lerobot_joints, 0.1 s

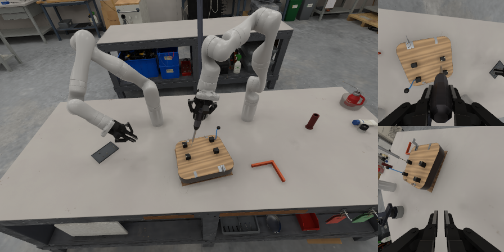R joints -73 39 -46 107 -10 66 65, 368 -409 185, 0 66 -75, 50 -65 -57, 11. L joints 30 21 -18 73 -1 77 -47, 407 -40 361, 3 -20 -98, 0 -98 20, 30. Camera 1043 -77 929, -71 -2 -71, 2 100 -5
{"right_j1.pos": -73.3, "right_j2.pos": 38.6, "right_j3.pos": -46.1, "right_j4.pos": 107.4, "right_j5.pos": -9.6, "right_j6.pos": 65.8, "right_j7.pos": 64.6, "right_grip.pos": 13, "left_j1.pos": 30.3, "left_j2.pos": 21.2, "left_j3.pos": -18.0, "left_j4.pos": 72.8, "left_j5.pos": -0.8, "left_j6.pos": 77.5, "left_j7.pos": -46.6, "left_grip.pos": 36}

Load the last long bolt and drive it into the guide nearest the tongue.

{"right_j1.pos": -70.6, "right_j2.pos": 35.6, "right_j3.pos": -40.3, "right_j4.pos": 108.1, "right_j5.pos": -9.8, "right_j6.pos": 64.6, "right_j7.pos": 53.4, "right_grip.pos": 13, "left_j1.pos": 29.0, "left_j2.pos": 20.3, "left_j3.pos": -16.4, "left_j4.pos": 73.6, "left_j5.pos": 2.4, "left_j6.pos": 82.5, "left_j7.pos": -44.6, "left_grip.pos": 23}
